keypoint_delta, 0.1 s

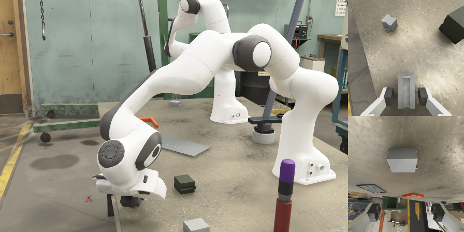R 20 476 2273, -30 81 -51, 86 0 -51, 80. L -108 551 1052, 14 74 66, 98 0 -21, 38. Camera 1346, 0 27 96, 100 -1 0

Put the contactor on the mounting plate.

L500500500463500508537500492
